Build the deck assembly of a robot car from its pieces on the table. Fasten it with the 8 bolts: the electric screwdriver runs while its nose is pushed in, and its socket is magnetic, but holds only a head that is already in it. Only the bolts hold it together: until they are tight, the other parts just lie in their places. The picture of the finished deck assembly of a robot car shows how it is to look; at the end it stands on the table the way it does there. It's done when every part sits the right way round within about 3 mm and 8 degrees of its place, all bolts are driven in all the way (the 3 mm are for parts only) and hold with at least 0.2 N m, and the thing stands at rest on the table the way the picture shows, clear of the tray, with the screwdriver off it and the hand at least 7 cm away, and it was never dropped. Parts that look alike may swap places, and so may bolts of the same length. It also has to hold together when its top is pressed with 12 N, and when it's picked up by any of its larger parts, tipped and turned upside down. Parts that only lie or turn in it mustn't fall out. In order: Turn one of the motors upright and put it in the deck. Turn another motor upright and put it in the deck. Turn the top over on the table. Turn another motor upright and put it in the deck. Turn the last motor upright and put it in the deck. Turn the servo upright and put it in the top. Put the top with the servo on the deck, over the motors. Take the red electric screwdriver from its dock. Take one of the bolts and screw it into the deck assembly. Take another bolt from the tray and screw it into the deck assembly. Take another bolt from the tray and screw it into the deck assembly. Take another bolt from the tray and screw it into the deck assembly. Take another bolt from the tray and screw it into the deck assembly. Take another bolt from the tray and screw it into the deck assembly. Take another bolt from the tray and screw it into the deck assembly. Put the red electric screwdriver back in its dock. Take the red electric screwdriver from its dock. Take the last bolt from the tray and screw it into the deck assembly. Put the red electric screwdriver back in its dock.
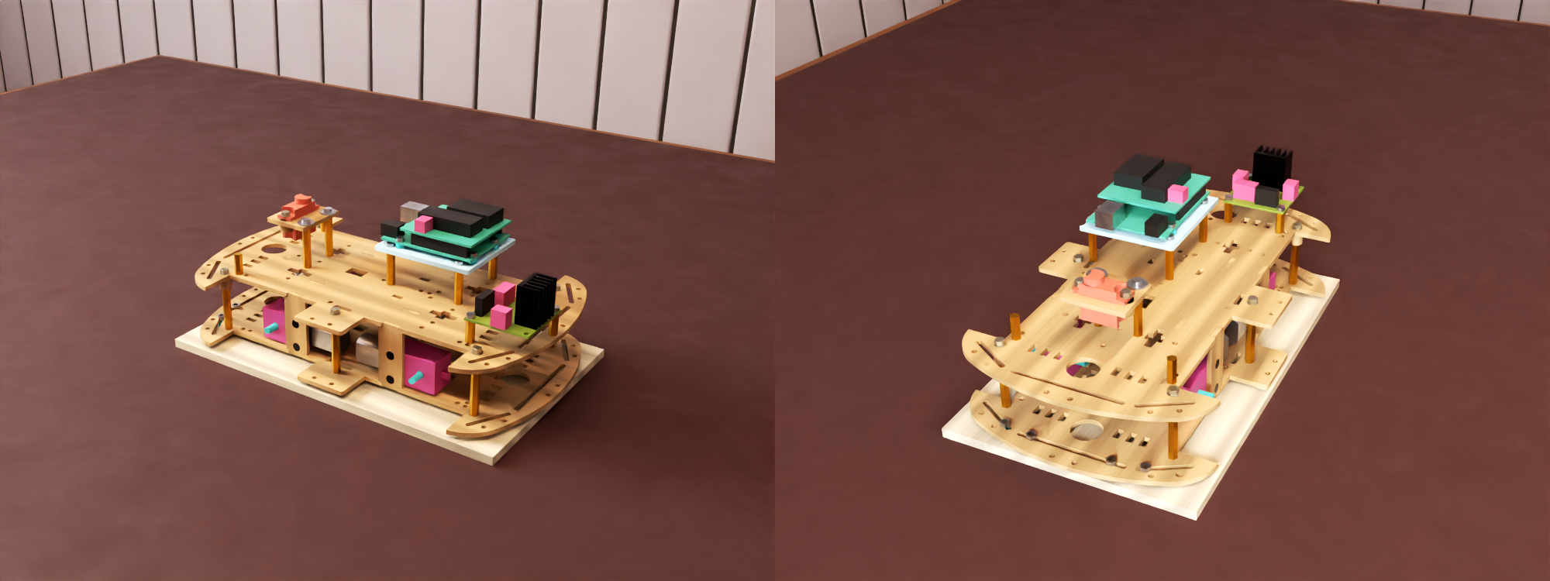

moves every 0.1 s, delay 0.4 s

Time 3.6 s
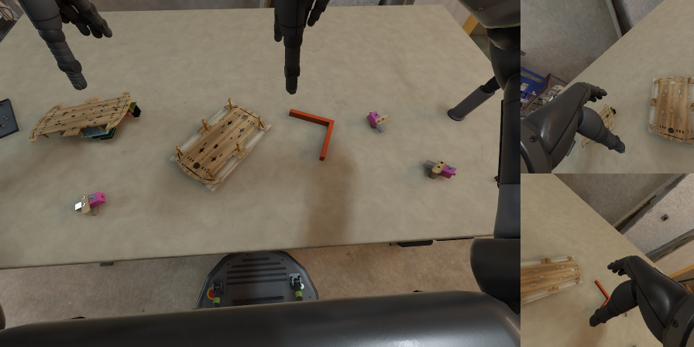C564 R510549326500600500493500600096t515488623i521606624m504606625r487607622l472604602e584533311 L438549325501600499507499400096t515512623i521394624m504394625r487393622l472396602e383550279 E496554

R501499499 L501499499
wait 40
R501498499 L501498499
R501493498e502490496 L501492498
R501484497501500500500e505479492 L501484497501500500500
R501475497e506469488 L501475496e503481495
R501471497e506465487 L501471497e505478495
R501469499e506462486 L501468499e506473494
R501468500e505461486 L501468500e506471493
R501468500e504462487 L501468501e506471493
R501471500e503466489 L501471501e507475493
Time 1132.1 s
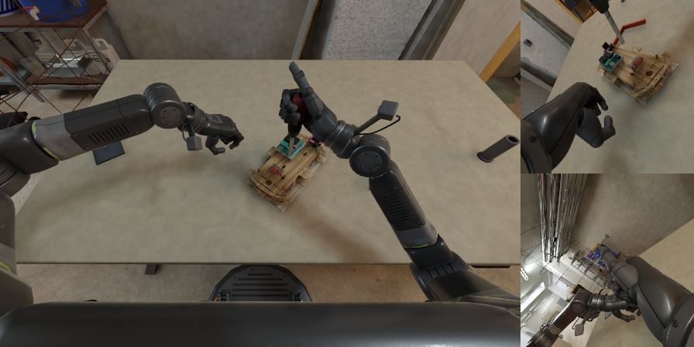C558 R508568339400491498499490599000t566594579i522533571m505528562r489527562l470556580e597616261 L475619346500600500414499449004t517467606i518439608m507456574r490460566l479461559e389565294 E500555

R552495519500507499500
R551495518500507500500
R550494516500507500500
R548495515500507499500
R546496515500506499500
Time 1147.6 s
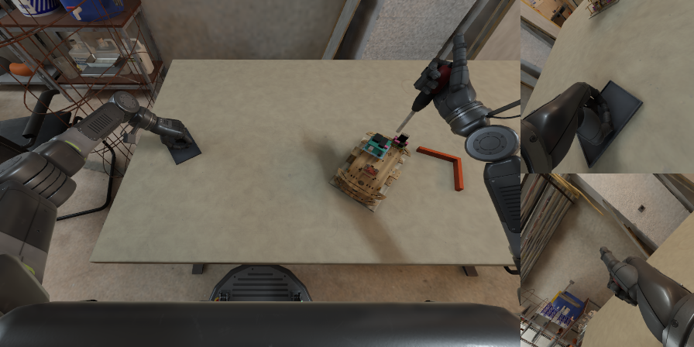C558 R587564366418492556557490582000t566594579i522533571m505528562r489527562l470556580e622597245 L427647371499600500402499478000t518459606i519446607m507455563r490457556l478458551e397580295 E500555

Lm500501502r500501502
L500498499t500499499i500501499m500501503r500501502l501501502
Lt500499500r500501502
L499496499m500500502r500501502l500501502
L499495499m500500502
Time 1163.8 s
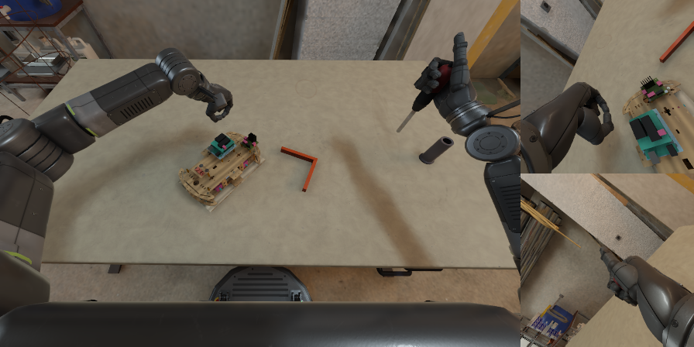C558 R587564365418492556557490582000t566594579i522533571m505528562r489527562l470556580e622597245 L470614374487599499444493417000t518459606i519446607m507456569r490459561l479460556e401568303 E500555

L502524499501486502500
L500516499501491501500
hold
hold
L499499499500500501500
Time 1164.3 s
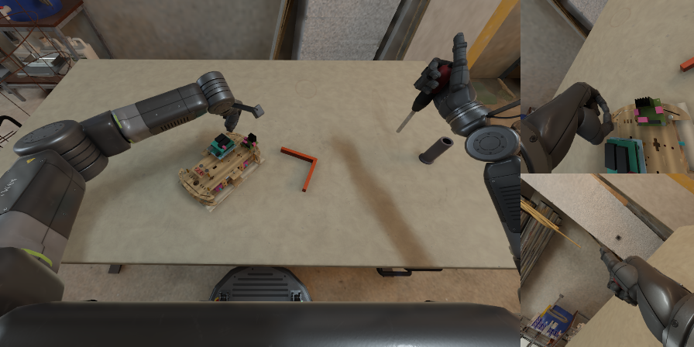C558 R587564365418492556557490582000t566594579i522533571m505528562r489527562l470556580e622597245 L477626374483598496476492403000t518459606i519446607m507456569r490459561l479460556e412573308 E500555

hold
L500499499500500500500
hold
hold
hold
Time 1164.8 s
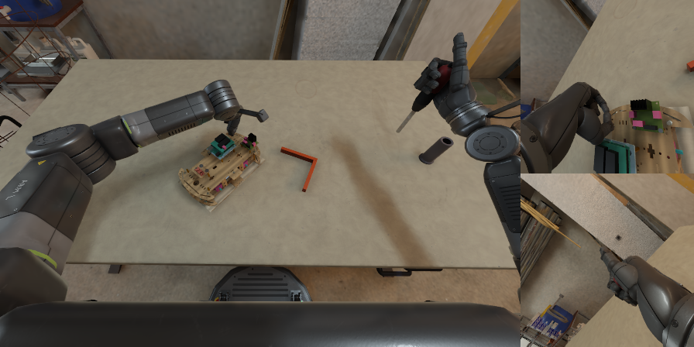C558 R587564365418492556557490582000t566594579i522533571m505528562r489527562l470556580e622597245 L477629374482598496482493402000t518459606i519446607m507456569r490459561l479460556e415575308 E500555

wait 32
Lt500499500
hold
L499501500
L499507500
L500511500
L500510499
L500505499
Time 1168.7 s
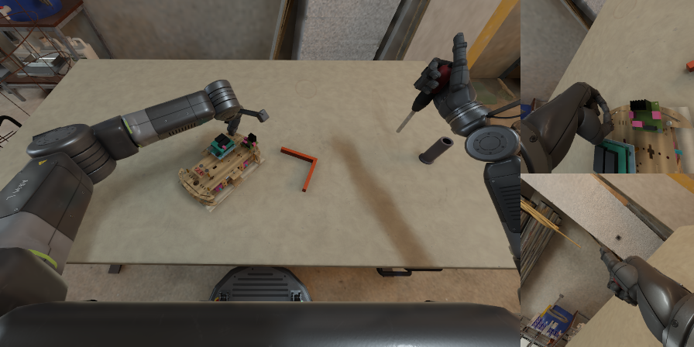C558 R587564365418492556557490582000t566594579i522533571m505528562r489527562l470556580e622597245 L477629374482598496482492402000t518459606i519446608m507456569r490459561l479460556e415575308 E500555

L500502499
hold
hold
hold
hold
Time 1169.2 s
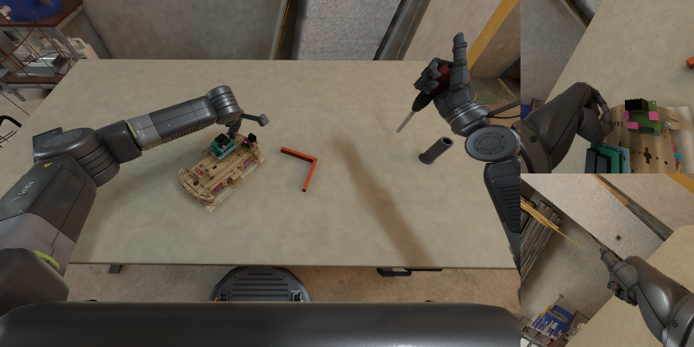C558 R587564365418492556557490582000t566594579i522533571m505528562r489527562l470556580e622597245 L477633374482598496482492402000t518459606i519446608m507456569r490459561l479460556e416577307 E500555

hold
L499499499
L499500499
L499501499
hold
L499500499
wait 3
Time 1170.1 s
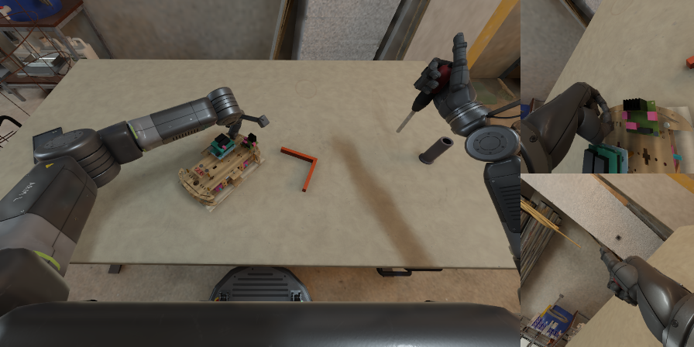C558 R587564365418492556557490582000t566594579i522533571m505528562r489527562l470556580e622597245 L477634374482598496482493402000t518459606i519446607m507456569r490459561l479460556e416578307 E500555

Lt500498499
Le502509497
hold
Lt500499500i500501500
L499500499500499500500t500501500i500499500
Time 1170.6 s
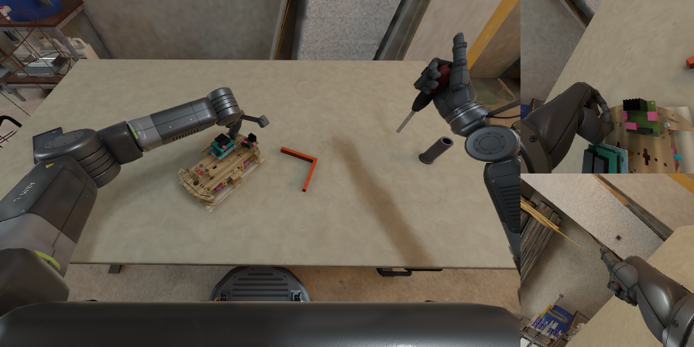C558 R587564365418492556557490582000t566594579i522533571m505528562r489527562l470556580e622597245 L477634374482598496482493402000t518460606i519446607m507456569r490459561l479460556e416578307 E500555

hold
Lt500502500i500498500
L499499499t500502500i499497501
Lt500502500
L499499499
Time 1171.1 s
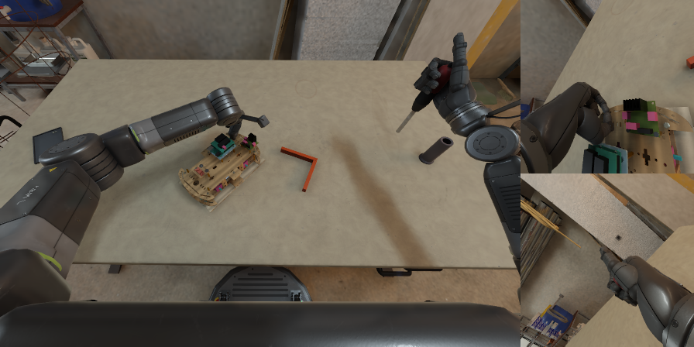C558 R587564365418492556557490582000t566594579i522533571m505528562r489527562l470556580e622597245 L477634374482598496483492402000t518460607i519446607m507456569r490459561l479460556e417580307 E500555

hold
Li500498501
hold
L500499500
L501499501i499498501
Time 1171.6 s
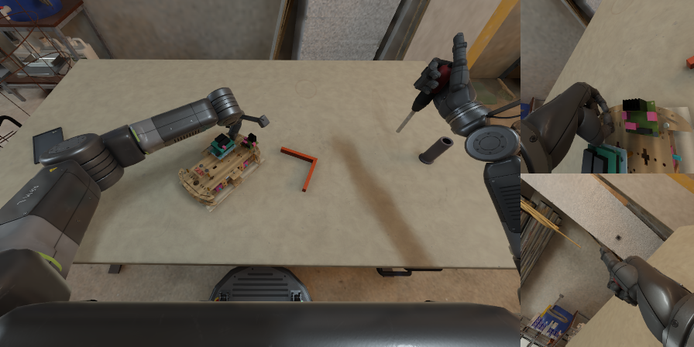C558 R587564365418492556557490582000t566594579i522533571m505528562r489527562l470556580e622597245 L477634374482598496483492402000t518462607i519444607m507456569r490459561l479460556e417580307 E500555

L502499502
L501499503
hold
Li500501500m500500501r500500501
L499499498i500501500m500500502r500500502l500500502
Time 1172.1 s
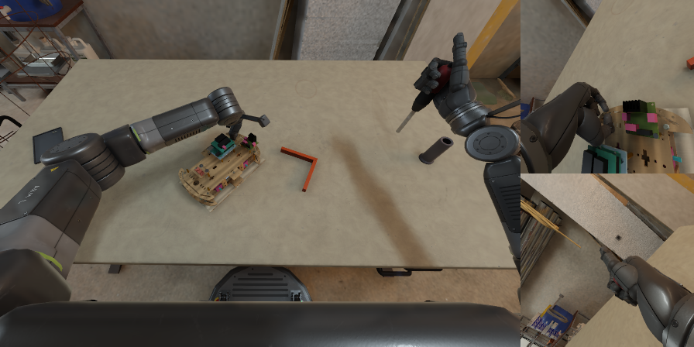C558 R587564365418492556557490582000t566594579i522533571m505528562r489527562l470556580e622597245 L478634375482598496483492402000t518463607i519443607m507456569r490459561l479460556e417580307 E500555

L498499496l500501502
L498499494m499500502r500500502l500501503
L498499494m499500502r500500502
L498500494m500500502
L498500493m500500502r500501501
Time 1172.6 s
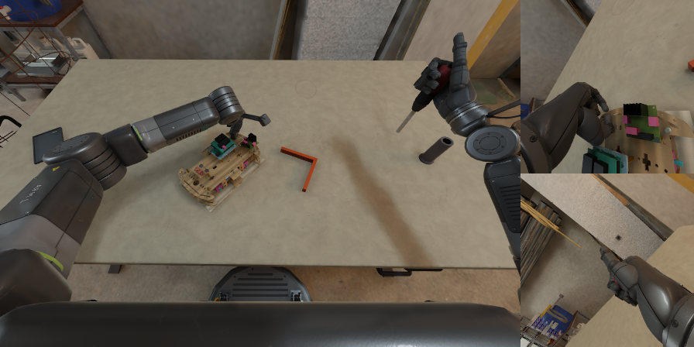C558 R587564365418492556557490582000t566594579i522533571m505528562r489527562l470556580e622597245 L478634375482598496483492402000t518463607i518443608m507456570r490459563l479460557e418580307 E500555

Li500502499
Lt500502500i500499500
L499497499i500499500
L499494500t500502500i500498500
L499488501t500503500i500497500r500500501
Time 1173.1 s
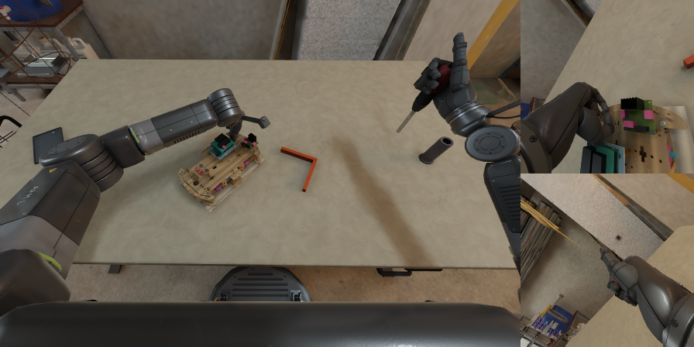C558 R587564365418491556557490582000t566594579i522533571m505528562r489527562l470556580e622597245 L478634373482598496483493402000t518463607i518443608m506457573r490459565l478461559e416580306 E500555

L499483502t500502500
L499485501
Lm500500501
hold
hold
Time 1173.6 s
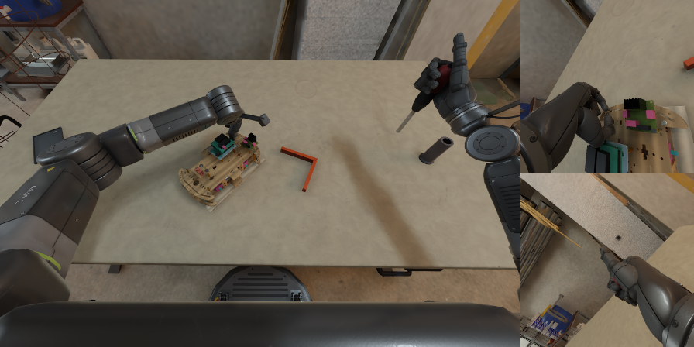C558 R587564365418492556557490582000t566594579i522533571m505528562r489527562l470556580e622597245 L477631373482598496483492402003t518466607i519440607m506456574r490460566l478461559e416579306 E500555

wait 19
R497498499 L499497499
R486498500500498499500 L496486498
R473498501500496499500 L491474497
R460498502500494500500 L481465494500501499500
R451499503500493500500 L471464490500502498500e469482492
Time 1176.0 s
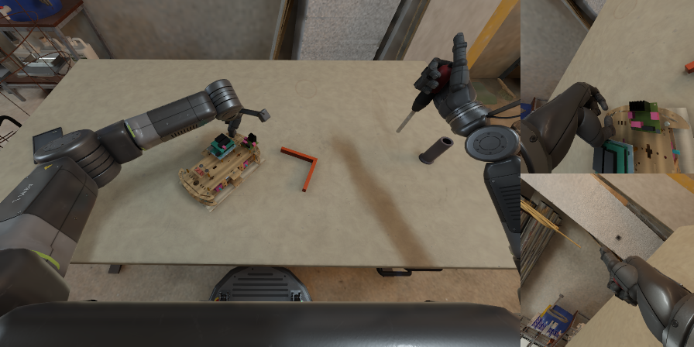C558 R587564365418492556557490582000t566594579i522533571m505528562r489527562l470556580e622597245 L477628374482598496483492402004t518467607i519439608m506456574r490460566l479461559e416578307 E500555

R446499503500493499500 L461471487501504496500
R445499502499493499500 L454484485500505494500
R446498503500493500500 L451497484500506493500
R447499504500493500500 L452506485501506493500
R447499504500492499500 L460520488501507492500
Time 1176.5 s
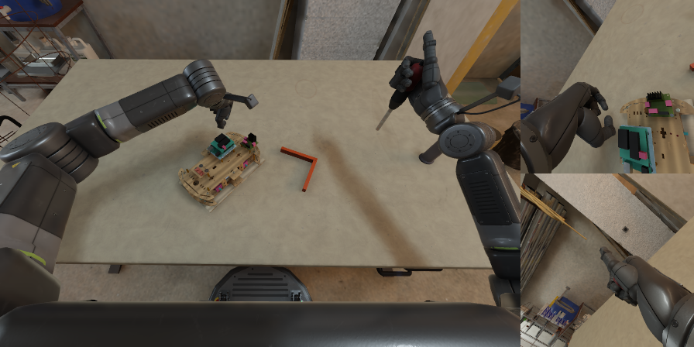C558 R569564366413491549549490586000t566594579i522533571m505528562r489527562l470556580e617602251 L469614371484599497481493402004t518467607i519439608m506456574r490460566l479461559e408573305 E500555

R446498504500492499500 L470531491501507492500
R446497504500492499500 L484534495500505494500
R447497503499493500500 L494527498500503496500
R447497503499493500500 L500515499
R447497504500493499500
